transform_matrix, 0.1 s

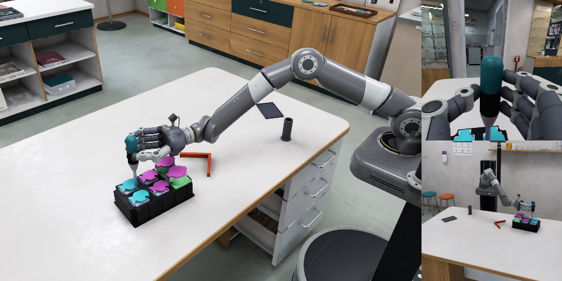R 670 670 225, 30 95 2, 95 -30 0, 29, tips 0 -29 176, 30 24 178, 0 24 178, -30 24 178. Base. Camera -129 1197 915, 55 -61 -57, -74 -67 1
matrix: -0.001 0.953 0.303 0.670 -0.016 -0.303 0.953 0.670 1.000 -0.004 0.016 0.225; gripper: 0.029; thumb: 0.000 -0.029 0.176; index: 0.030 0.024 0.178; middle: 0.000 0.024 0.178; ring: -0.030 0.024 0.178
base: 0.000 0.000 0.000

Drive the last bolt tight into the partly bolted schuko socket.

matrix: 0.002 0.953 0.303 0.670 -0.005 -0.303 0.953 0.671 1.000 -0.003 0.004 0.217; gripper: 0.015; thumb: 0.000 -0.004 0.167; index: 0.030 0.010 0.173; middle: 0.000 0.010 0.173; ring: -0.030 0.010 0.173
